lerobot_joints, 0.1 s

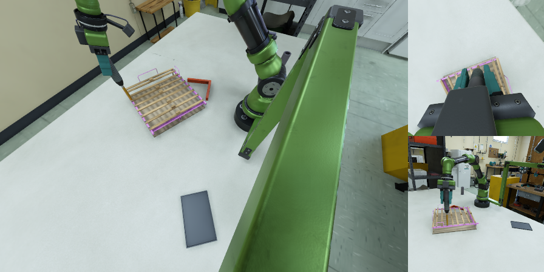R joints -15 36 9 64 -16 76 -56, 523 231 222, 19 25 -95, 82 -58 1, 35. Camera 12 444 528, 23 -41 -88, -87 -49 0
{"j1.pos": -15.1, "j2.pos": 35.7, "j3.pos": 8.7, "j4.pos": 64.0, "j5.pos": -16.5, "j6.pos": 76.2, "j7.pos": -56.3, "grip.pos": 37}

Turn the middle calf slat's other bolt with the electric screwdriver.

{"j1.pos": -15.1, "j2.pos": 35.7, "j3.pos": 8.7, "j4.pos": 63.9, "j5.pos": -16.5, "j6.pos": 76.3, "j7.pos": -56.3, "grip.pos": 0}
